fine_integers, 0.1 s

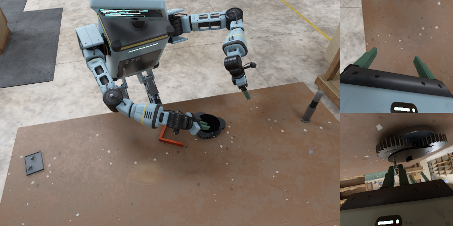R 640 118 72, 7 82 -57, -100 9 0, 14. L 560 436 116, 27 43 -86, 85 -53 1, 101. Base. Camera 1313 -437 1078, -61 32 -73, 47 88 -1
64021,11797,7232,-15545,16918,8138,1357,55950,43589,11580,-24527,-13716,-6780,10128,0,0,0

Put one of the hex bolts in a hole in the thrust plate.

63770,11633,6968,-15527,16986,8227,0,55951,43595,11586,-24577,-13727,-6736,10128,0,-6,-1
